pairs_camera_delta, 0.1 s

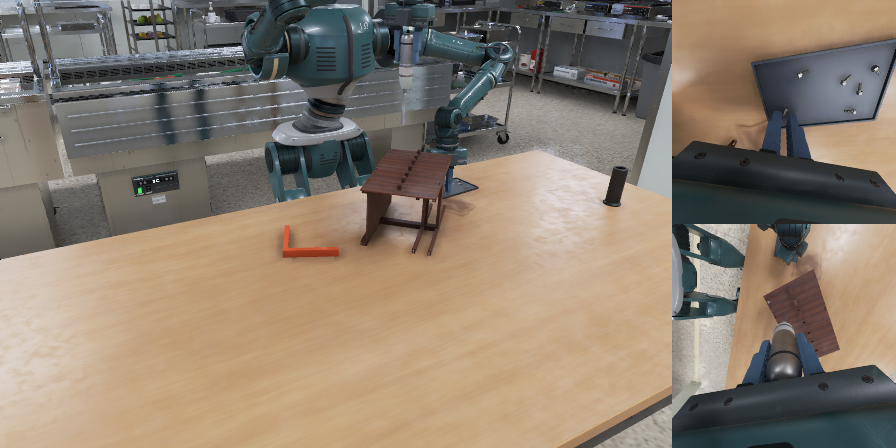R 175 -411 1272, 1 89 46, 86 23 -46, 34. L 325 -106 1541, 2 94 33, 98 -9 17, 9. Base. Camera 621, 0 -89 -45

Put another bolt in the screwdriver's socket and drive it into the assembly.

R: position x=+0 y=-1 z=+0 grip=-34 | L: position x=+0 y=+5 z=+2 rotation rx=-0.1 ry=+0.0 rz=+0.0 grip=+1 | base forward=+0 left=+0 turn_left=+0.0
